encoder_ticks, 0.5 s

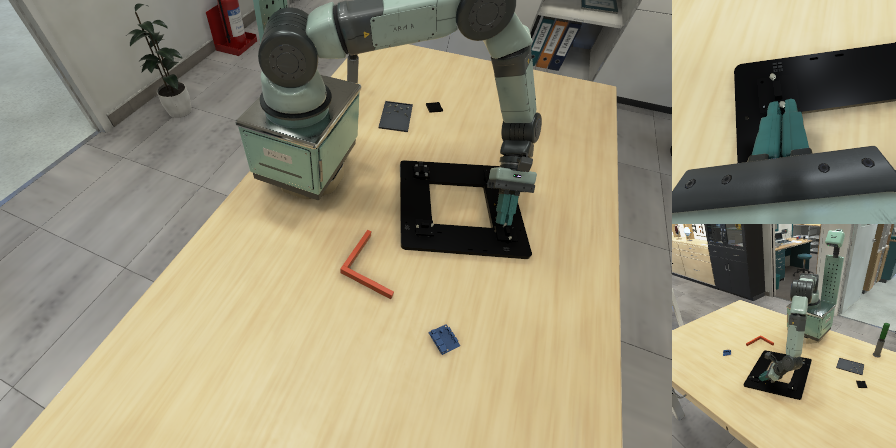R joints -24 71 -1 82 -59 55 -40, 532 25 36, 17 -70 -70, -94 -32 9, 6. Camera 394 -654 743, -26 55 -79, 91 42 -1
1778,2856,2037,2985,1380,2671,1588,6

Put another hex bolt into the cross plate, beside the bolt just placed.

1777,2858,2037,2983,1381,2671,1588,12
